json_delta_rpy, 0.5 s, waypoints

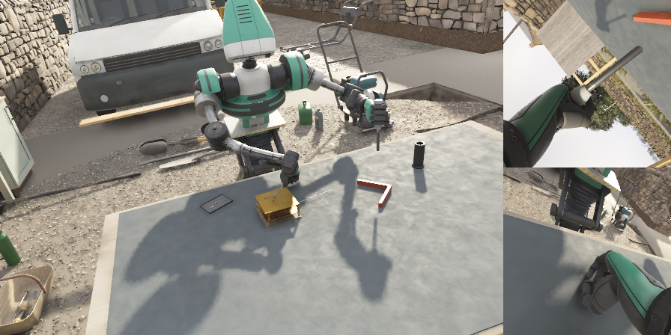R 454 -15 757, -9 -13 -99, -91 41 3, 4, tips 18 33 106, 18 60 107, 6 44 74, -10 40 66, -21 39 59. L 630 373 1034, 77 64 -1, -64 77 6, 0, tips 35 -65 102, 20 -38 68, 5 -37 68, -9 -32 64, -22 -31 61. Base. Camera 1678 -369 1563, -87 16 -47, 26 96 -14

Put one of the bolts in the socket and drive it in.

{"right": {"position": {"x": -0.8, "y": -1.1, "z": -3.8}, "rotation": {"roll": 0.0, "pitch": -0.1, "yaw": 0.0}, "thumb": {"thumb_x": -0.1, "thumb_y": 1.1, "thumb_z": 0.2}, "index": {"index_x": -0.1, "index_y": -0.9, "index_z": -0.5}, "middle": {"middle_x": -0.2, "middle_y": 0.2, "middle_z": -0.7}, "ring": {"ring_x": 0.0, "ring_y": -0.3, "ring_z": -0.2}, "little": {"little_x": 0.2, "little_y": 0.1, "little_z": -0.2}}, "left": {"position": {"x": -0.5, "y": -0.2, "z": 0.8}, "rotation": {"roll": -0.2, "pitch": 0.2, "yaw": 0.0}, "thumb": {"thumb_x": -1.7, "thumb_y": -6.0, "thumb_z": -3.0}, "index": {"index_x": 1.7, "index_y": -6.0, "index_z": -12.0}, "middle": {"middle_x": 0.1, "middle_y": -6.4, "middle_z": -11.5}, "ring": {"ring_x": -0.6, "ring_y": -10.0, "ring_z": -10.0}, "little": {"little_x": -1.0, "little_y": -11.0, "little_z": -13.0}}, "base": {"forward": 0.0, "left": -0.1, "turn_left": 0.0}}
